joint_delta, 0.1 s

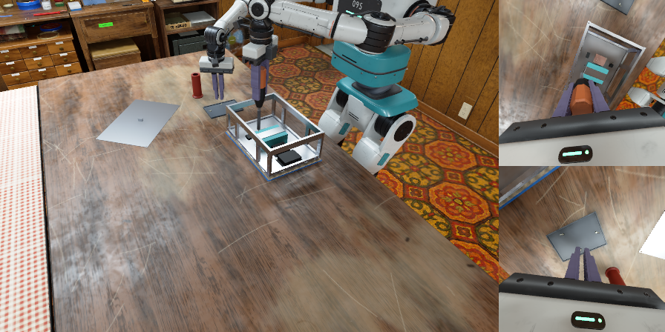R joints 85 32 -101 65 -90 80 -23, 566 -263 815, -4 -6 -100, 83 -55 0, 10. L joints 98 13 -87 61 -86 98 -11, 568 87 997, 0 0 -100, -85 -53 0, 34. Torso joints 346. Base. Camera 1041 936 1522, -35 -68 -65, -89 46 0

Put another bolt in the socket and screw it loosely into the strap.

R500500499504497498502501 L469506489518485468509490 B500500500
